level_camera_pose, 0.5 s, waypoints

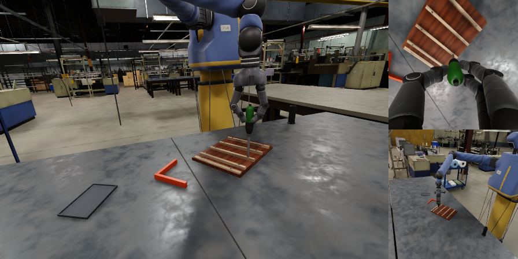R 194 183 663, 3 100 2, 99 -3 -11, 16, tips 0 -20 176, 15 21 178, -15 15 177. Base. Camera 374, -2 31 95, 100 6 0
R548546416503600502599497489016t500500500i500500500m500500500 B500500500

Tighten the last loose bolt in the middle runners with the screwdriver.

R548544416503600502599497489001t500523490i500476490m500485493
